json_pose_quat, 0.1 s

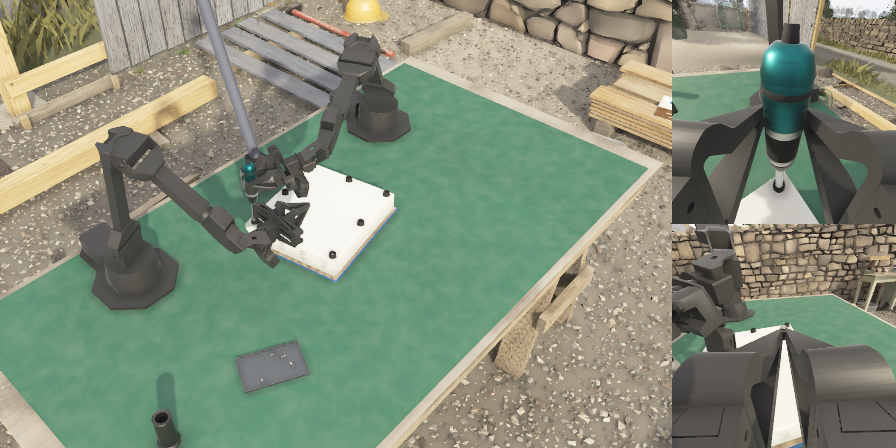R 343 -134 193, 3 100 -9, 100 -3 0, 2. L 174 -166 200, -41 -89 -22, -91 42 1, 31. Camera 1256 -977 1271, -51 53 -67, 73 69 -1
{"right": {"position": [0.343, -0.134, 0.193], "rotation": [0.469, -0.531, -0.515, -0.482], "gripper": 0.002}, "left": {"position": [0.174, -0.166, 0.200], "rotation": [0.530, 0.424, -0.654, 0.333], "gripper": 0.031}}

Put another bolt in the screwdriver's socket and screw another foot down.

{"right": {"position": [0.344, -0.134, 0.193], "gripper": 0.000}, "left": {"rotation": [0.530, 0.424, -0.655, 0.333], "gripper": 0.027}}
